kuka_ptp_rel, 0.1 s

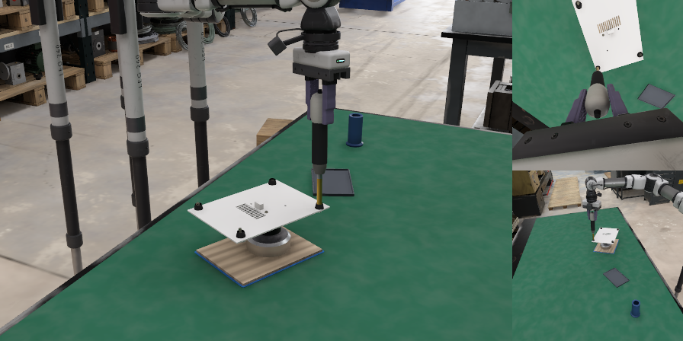R joints 77 101 -88 78 -85 91 122, 726 -378 280, 6 -8 -99, -86 50 -9, 35. Torso joints 678. Base. Camera 1157 -1436 670, -43 81 -40, 88 47 -1

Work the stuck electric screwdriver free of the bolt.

GRIP(24.6)
